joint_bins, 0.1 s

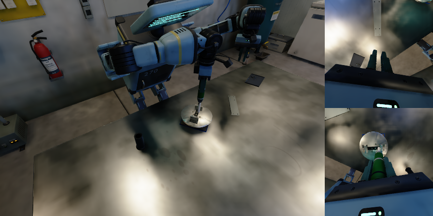R joints 146 7 -93 85 114 -92 32, 475 28 252, 0 -1 -100, 72 -69 0, 29. L joints 154 72 -96 116 -70 108 -10, 409 371 266, 0 0 -100, -83 -56 0, 13. Torso joints 334. Base. Camera 893 -411 674, -65 35 -68, 52 85 -5

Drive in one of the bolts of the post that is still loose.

128 121 130 127 129 129 134 1 128 128 128 128 128 128 128 30 128 128 128 128
